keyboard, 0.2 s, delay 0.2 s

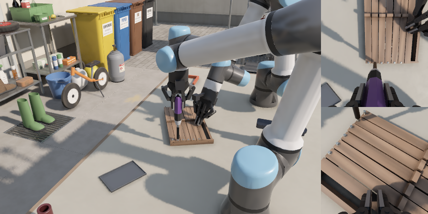R 169 641 1080, -35 90 -27, -61 0 79, 9. L 62 493 956, 0 100 0, 100 0 8, 29. Camera 1454, -1 47 88, 100 2 0

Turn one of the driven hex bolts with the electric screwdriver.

L> f4 x10
